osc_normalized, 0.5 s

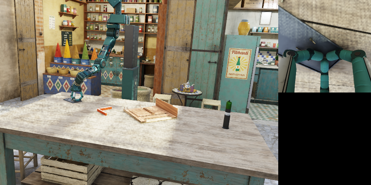R 266 415 2, -1 7 -100, -93 36 3, 8, tips 0 -13 137, 11 7 136, -10 6 134. Base. Camera -733 2298 605, 21 -95 -23, -97 -23 5

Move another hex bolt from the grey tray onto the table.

[0.000, 0.000, 0.000, 0.000, 0.000, 0.000, 0.99, 0.000, 0.028, -0.002, -0.029, -0.013, -0.005, 0.025, -0.014, 0.002, 0.000, 0.000, 0.000]
